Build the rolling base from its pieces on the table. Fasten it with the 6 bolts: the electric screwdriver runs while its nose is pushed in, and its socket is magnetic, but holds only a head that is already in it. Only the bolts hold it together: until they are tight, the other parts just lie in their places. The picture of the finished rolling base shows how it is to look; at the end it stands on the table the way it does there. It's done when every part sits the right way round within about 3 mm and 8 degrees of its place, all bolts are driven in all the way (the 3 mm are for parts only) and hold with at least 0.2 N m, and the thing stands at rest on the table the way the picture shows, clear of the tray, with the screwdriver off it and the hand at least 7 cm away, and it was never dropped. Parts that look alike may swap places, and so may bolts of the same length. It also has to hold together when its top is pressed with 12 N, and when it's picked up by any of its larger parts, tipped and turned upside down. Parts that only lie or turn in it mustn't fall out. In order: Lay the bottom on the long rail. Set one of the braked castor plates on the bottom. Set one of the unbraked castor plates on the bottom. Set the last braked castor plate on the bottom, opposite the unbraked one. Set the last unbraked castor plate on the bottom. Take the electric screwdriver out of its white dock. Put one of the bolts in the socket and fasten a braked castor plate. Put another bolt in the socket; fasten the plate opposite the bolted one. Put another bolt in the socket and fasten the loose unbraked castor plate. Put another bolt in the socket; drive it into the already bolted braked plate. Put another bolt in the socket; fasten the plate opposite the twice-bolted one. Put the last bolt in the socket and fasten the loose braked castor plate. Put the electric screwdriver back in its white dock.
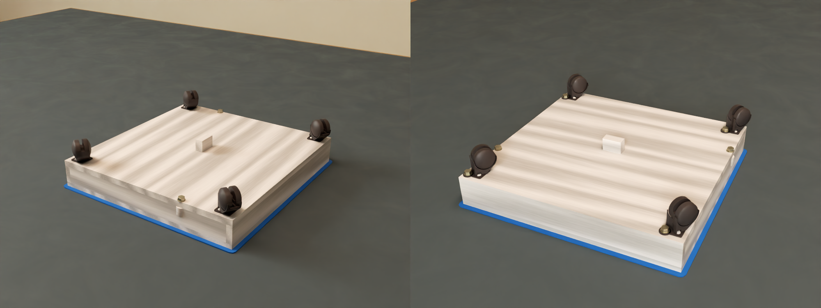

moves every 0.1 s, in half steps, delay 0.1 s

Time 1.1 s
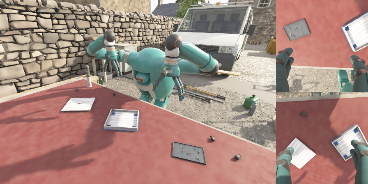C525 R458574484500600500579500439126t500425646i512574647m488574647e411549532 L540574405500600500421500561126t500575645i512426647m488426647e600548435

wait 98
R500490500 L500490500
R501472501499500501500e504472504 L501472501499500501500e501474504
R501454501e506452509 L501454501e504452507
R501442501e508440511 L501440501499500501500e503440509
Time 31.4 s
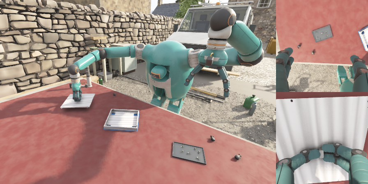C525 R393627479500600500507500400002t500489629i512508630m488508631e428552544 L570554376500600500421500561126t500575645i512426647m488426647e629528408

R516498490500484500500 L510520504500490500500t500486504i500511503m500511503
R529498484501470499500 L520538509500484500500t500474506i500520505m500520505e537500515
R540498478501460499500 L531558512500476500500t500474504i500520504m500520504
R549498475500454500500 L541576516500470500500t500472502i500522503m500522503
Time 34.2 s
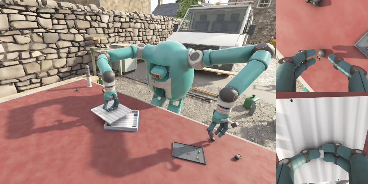C525 R464625442500600504558496582002t500489629i512508631m488508631e441554509 L606627391500600500406500467028t500524646i512478646m488478646e657527426

R550498474500450497500
R550496474500450497500
R550498474500452497500
R541506480500460497500
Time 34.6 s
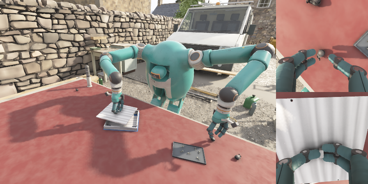C525 R476625436500600505519495598002t500489629i512508631m488508631e447555501 L606627391500600500406500467029t500524646i512478646m488478646e657527426

R529512486499472499500e519500479
R513516493500486500500
R503514497
R500510500
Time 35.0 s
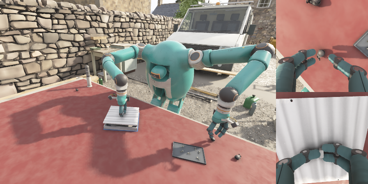C525 R480627434500600505506495600002t500489629i512508631m488508631e450556498 L606627391500600500406500467029t500524646i512478646m488478646e657527426

R500502500
hold
hold
hold
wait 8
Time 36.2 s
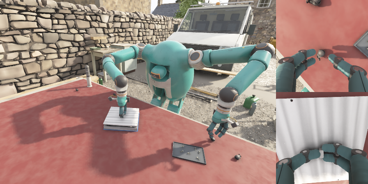C525 R480628434500600505506495600002t500489629i512508631m488508631e450557498 L606627391500600500406500467029t500524646i512478646m488478646e657527426

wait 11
Rm500492496
hold
hold
hold
hold
hold
hold
hold
hold
R500500500500498497500
hold
R499504501500498497500
R500506500
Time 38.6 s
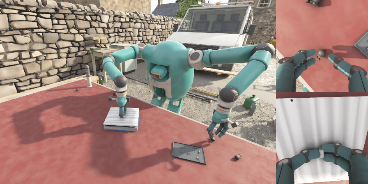C525 R480629434502600505505495600002t500489629i512508631m488508631e450557499 L606627391500600500406500467029t500524646i512478646m488478646e657527426

R500504500
R500502500
R501502501
hold
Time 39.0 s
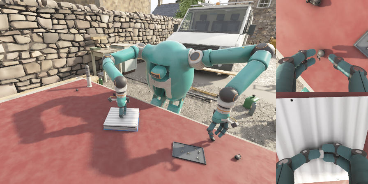C525 R480629434502600505505495600002t500489629i512508631m488508631e450558499 L606627391500600500406500467029t500524646i512478646m488478646e657527426

hold
R501500501
hold
R499500501
R497500500
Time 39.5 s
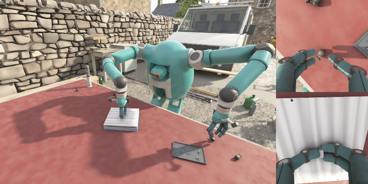C525 R480630435502600505504495600002t500489629i512508630m488508631e450558499 L606627391500600500406500467029t500524646i512478646m488478646e657527426

hold
R499500499
hold
R501500499
hold
